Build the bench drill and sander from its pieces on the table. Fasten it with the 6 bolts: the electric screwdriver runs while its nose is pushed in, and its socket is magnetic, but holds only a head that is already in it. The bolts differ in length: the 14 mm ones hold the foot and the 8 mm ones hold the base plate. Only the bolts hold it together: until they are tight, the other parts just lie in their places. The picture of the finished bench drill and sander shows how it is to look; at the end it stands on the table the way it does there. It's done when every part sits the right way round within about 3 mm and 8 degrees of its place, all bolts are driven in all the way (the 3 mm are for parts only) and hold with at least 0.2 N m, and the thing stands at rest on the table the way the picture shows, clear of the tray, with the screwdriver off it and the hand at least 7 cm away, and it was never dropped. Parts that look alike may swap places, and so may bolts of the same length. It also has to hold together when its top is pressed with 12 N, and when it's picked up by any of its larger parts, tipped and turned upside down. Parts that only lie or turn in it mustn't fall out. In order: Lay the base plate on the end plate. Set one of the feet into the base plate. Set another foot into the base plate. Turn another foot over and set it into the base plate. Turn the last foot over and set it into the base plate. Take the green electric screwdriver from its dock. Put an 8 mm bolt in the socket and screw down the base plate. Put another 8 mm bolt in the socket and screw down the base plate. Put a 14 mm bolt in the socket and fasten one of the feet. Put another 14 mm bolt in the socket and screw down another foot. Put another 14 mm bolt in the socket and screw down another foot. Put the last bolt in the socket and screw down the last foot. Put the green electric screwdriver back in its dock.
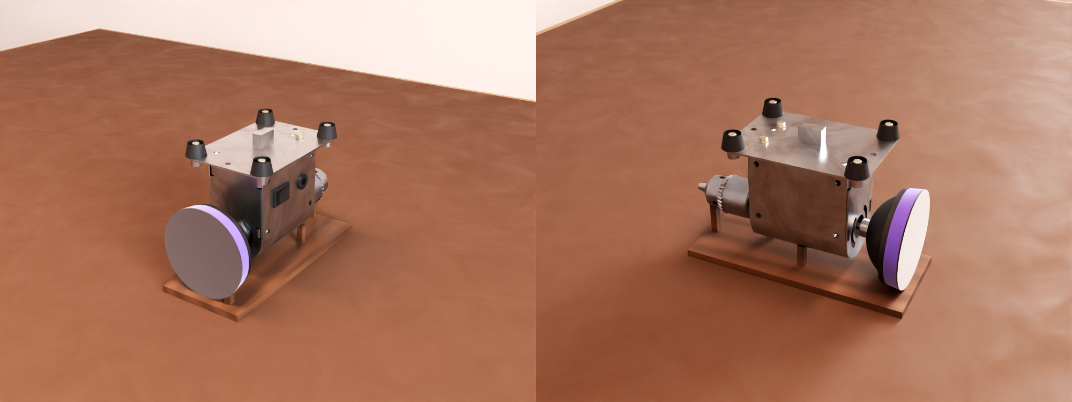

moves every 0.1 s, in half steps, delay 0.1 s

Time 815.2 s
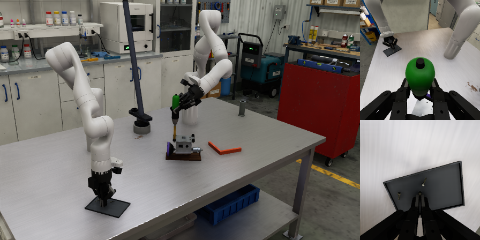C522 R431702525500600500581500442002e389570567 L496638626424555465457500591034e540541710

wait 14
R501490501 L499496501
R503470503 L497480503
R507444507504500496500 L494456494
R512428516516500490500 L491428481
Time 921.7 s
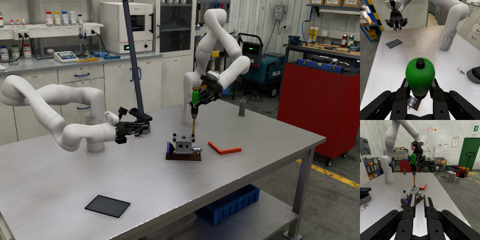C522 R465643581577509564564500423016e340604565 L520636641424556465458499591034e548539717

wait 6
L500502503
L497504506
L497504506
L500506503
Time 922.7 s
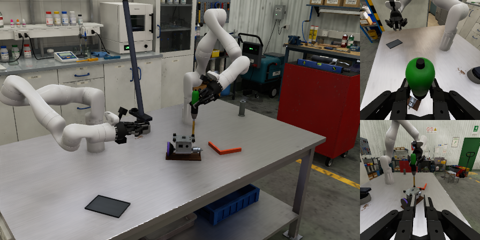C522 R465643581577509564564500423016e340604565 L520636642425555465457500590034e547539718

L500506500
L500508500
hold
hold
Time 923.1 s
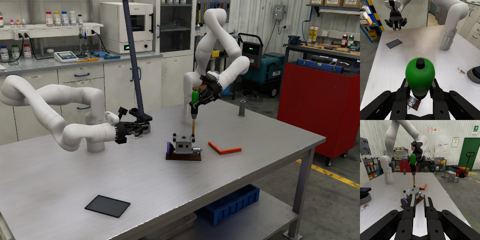C522 R465643581577509564564500423016e340604565 L520637642425555465457500591034e547539718

hold
hold
L500506500
hold
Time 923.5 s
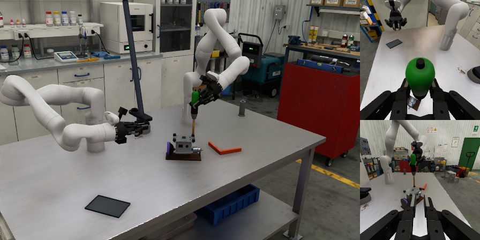C522 R465643581577509564564500423016e340604565 L520637642425555465457500591034e547539718

L500508500
hold
hold
hold
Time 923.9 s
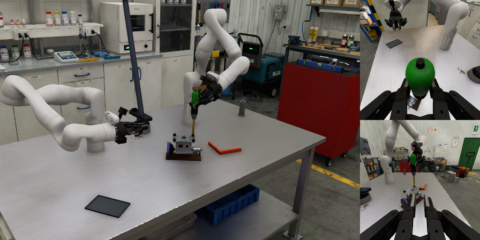C522 R465643581577509564564500423016e340604565 L520637642425555465457500591034e548539718

hold
hold
hold
L500508500
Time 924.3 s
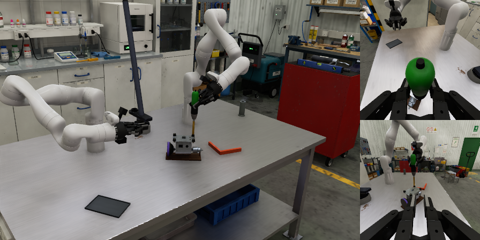C522 R465643581577509564564500423016e340604565 L520637642425555465457500591034e548539718

hold
hold
hold
L499508501
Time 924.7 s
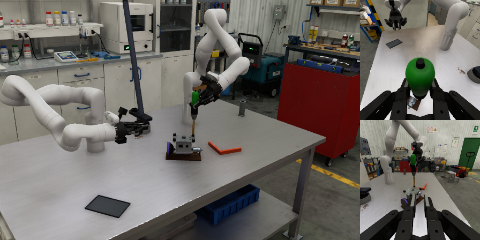C522 R465643581577509564564500423016e340604565 L520637642425555465457500591034e548539718

hold
hold
L500506500
hold
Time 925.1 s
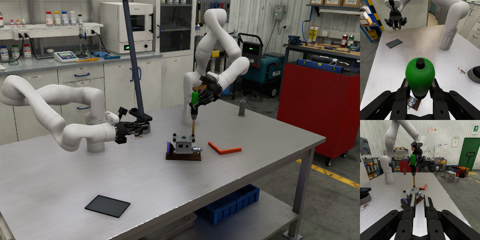C522 R465643581577509564564500423016e340604565 L520637642425555465457500591034e548539718

hold
hold
hold
L501508499
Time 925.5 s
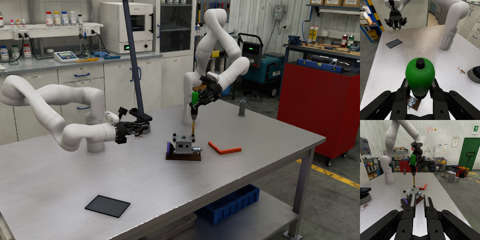C522 R465643581577509564564500423016e340604565 L520637642425555465457500591034e548539718

hold
hold
hold
hold
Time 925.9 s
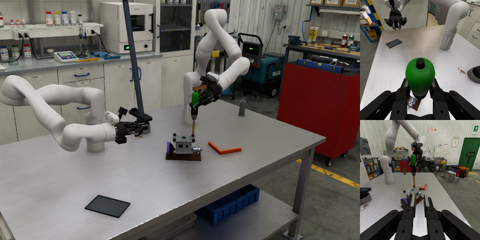C522 R465643581577509564564500423016e340604565 L520638642424555465458499591034e548539717

hold
L499508499
hold
L500506500
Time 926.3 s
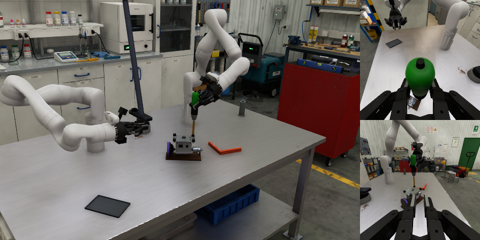C522 R465643581577509564564500423016e340604565 L520638642425556465457499591034e548539717

hold
L500506500
hold
L497506500
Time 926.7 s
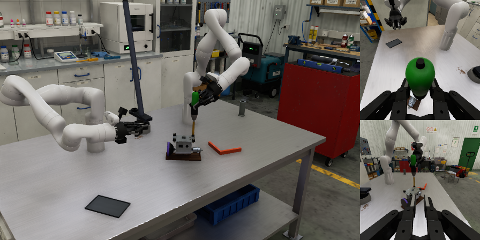C522 R465643581577509564564500423016e340604565 L520638642425555465457499590034e548539717

hold
L499506501
L500506500
hold
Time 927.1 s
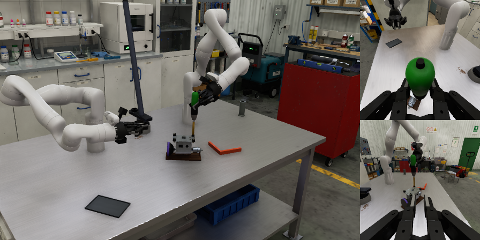C522 R465643581577509564564500423016e340604565 L520638642425556465457500590034e548539717

hold
hold
L499508501
hold
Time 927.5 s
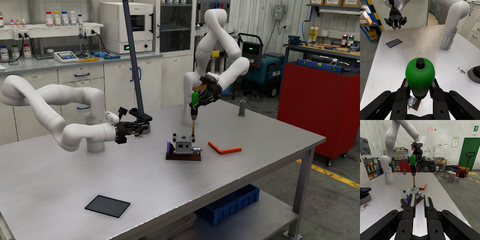C522 R465643581577509564564500423016e340604565 L520638642425556465457500590034e548539717

hold
hold
hold
hold
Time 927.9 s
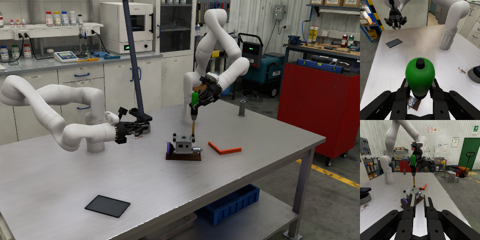C522 R465643581577509564564500423016e340604565 L520638642425556465457500590034e548539717

hold
hold
hold
hold
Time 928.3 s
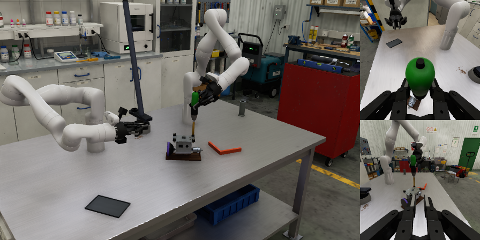C522 R465643581577509564564500423016e340604565 L520638642425556465457500590034e548539717

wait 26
L500494500
L500474500
L501450513500502497500
L505424531500508494500
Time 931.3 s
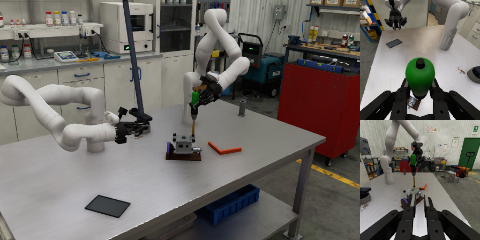C522 R465643581577509564564500423016e340604565 L520637642425555465457499590034e547539718

L509438561499516490500
L508468589499524487500
L506492608499528484500
L506502613500532483500
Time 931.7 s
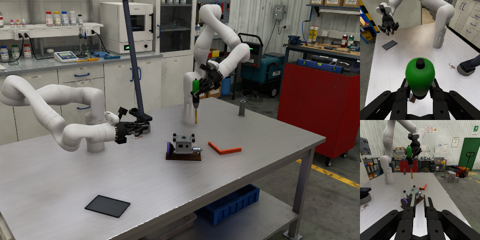C522 R465643581577509564564500423016e340604565 L521625654426561472467503594034e541534730

L510502612500534483500
L517498611500536483500
L522496607500536486500
L522498604502536487500
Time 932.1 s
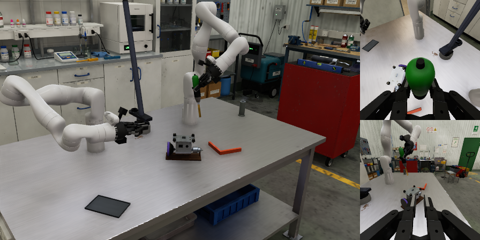C522 R465643581577509564564500423016e340604565 L523625678429570488490507599034e536531740

L527500604502538487500
L532500605502538487500
L536502607503538489500
L537502606504538490500
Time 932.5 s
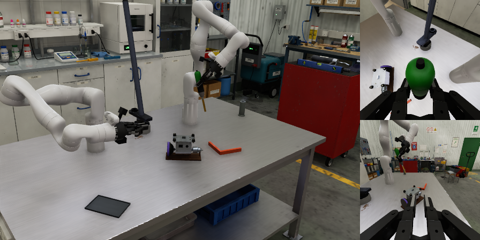C522 R465643581577509564564500423016e340604565 L530625702436577508520507598034e530530748

L541504604506538492500
L544504604506538492500
L546504603506538494500
L547504599507540496500
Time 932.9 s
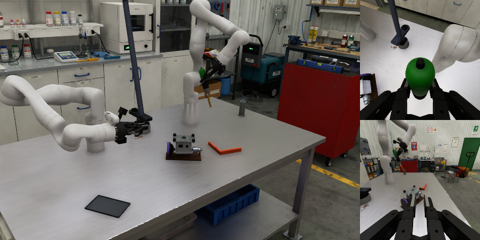C522 R465643581577509564564500423016e340604565 L539626725446580525546503589034e528529751

L554502597507540496500
L561498596507538496500
L566498592509538497500
L567500588510538499500
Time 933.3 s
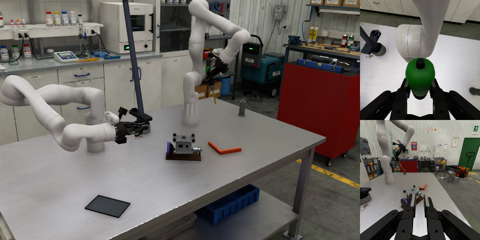C522 R465643581577509564564500423016e340604565 L550627745457580541568499573034e527529753

L570500585511538500500
L574496584511538500500
L579496582511540500500
L583502581513540502500
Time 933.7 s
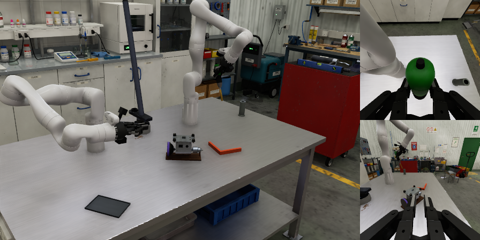C522 R465643581577509564564500423016e340604565 L563627761468577555583496555034e528529752

L585504577514538503500
L586500570514536503500
L590498569515536505500
L595500567518536505500
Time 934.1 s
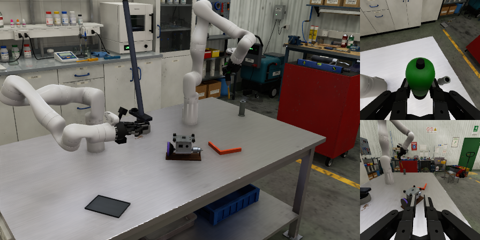C522 R465643581577509564564500423016e340604565 L583627779484571569596494528034e535530748

L593504566518536505500
L589504559517536506500
L582518557517532506500
L577540551514528506500
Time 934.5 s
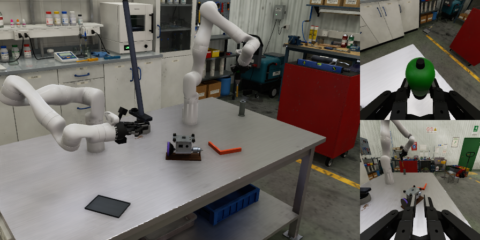C522 R465643581577509564564500423016e340604565 L600628791497562578600497506034e542531745

L557570540510518504500
L535590522504510502500
L514598509
L503596500
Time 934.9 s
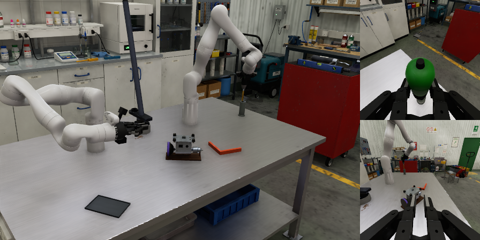C522 R465643581577509563564500423016e340604565 L613641799506556582600500493034e557536738

L499580496
L496562496
L497536497
L499514499
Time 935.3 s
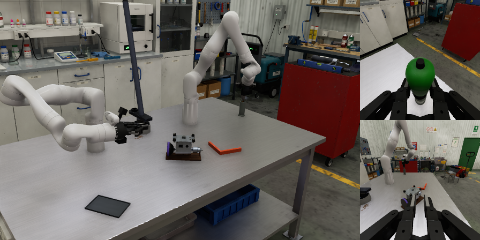C522 R465643581577509564564500423016e340604565 L613658799507556583600499492034e571544731

L501500499500500500500
hold
hold
hold
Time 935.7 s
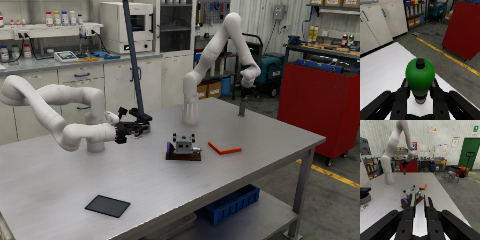C522 R465643581577509564564500423016e340604565 L613660799507556583600500492034e573545731

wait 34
L501504501
L503510503
L503512503
L501510501
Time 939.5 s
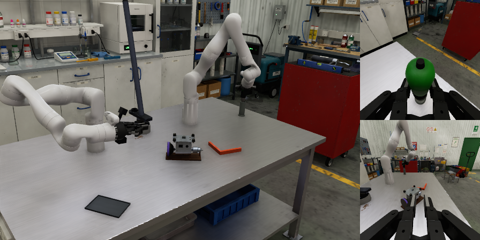C522 R465643581577509564564500423016e340604565 L614662800507556583600500492034e575546730

L500510500
L500508500
L500506500
L499502499
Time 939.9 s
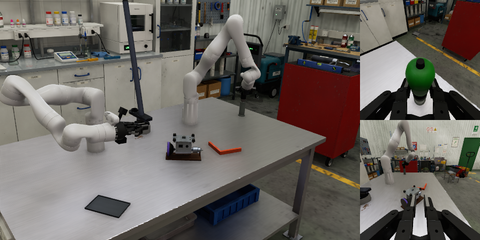C522 R465643581577509564564500423016e340604565 L614664800507556583600499492034e576548729

hold
L499500499
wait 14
L499502499499500501528
hold
hold
hold
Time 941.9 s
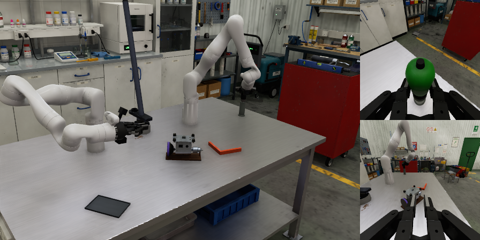C522 R465643581577509564564500423016e340604565 L614664800507556583600500492048e576548729

hold
hold
L501498499
L499490487
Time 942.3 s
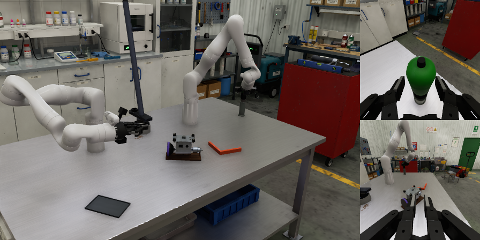C522 R465643581577509564564500423016e340604565 L614664800506556582600500492062e576548729

L498480469
L497464445
L497450431
L508434439
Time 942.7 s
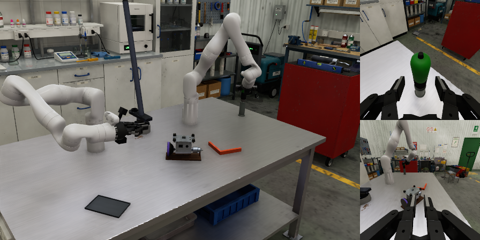C522 R465643581577509564564500423016e341604565 L613657789507556582600500492062e569544728

L523426464
L531440492
L531462512
L521482519
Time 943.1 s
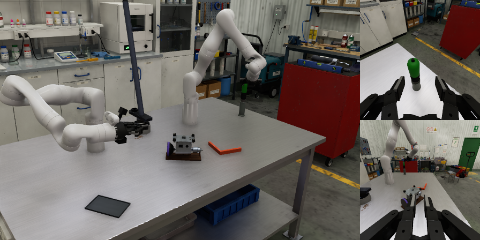C522 R465643581577509564564500423016e340604565 L618645786507557582600500492062e563540731

hold
hold
R500500500
L500500500
